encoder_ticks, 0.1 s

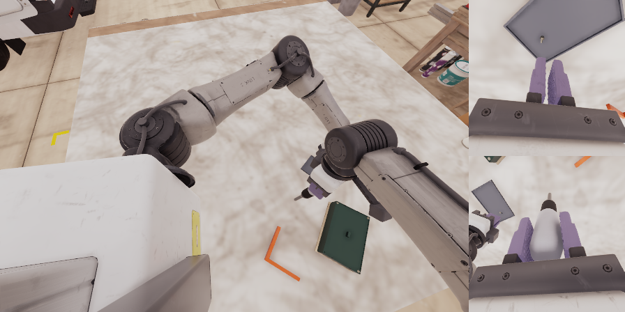R joints 108 -7 -101 92 103 -88 -21, 406 130 1062, 9 -20 -98, -89 -46 1, 34. L joints 91 38 -122 84 -83 62 37, 565 274 844, -6 0 -100, -9 -100 1, 8. Torso joints 336. Base. Camera 167 60 1463, 5 42 -91, 99 -12 0
3272,1964,896,3099,3219,1051,1811,34,3082,2483,660,2998,1102,2748,2471,8,336,0,0,2048

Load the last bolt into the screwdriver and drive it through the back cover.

3272,1966,898,3101,3219,1053,1810,13,3080,2482,660,2997,1102,2747,2471,9,336,0,0,2048
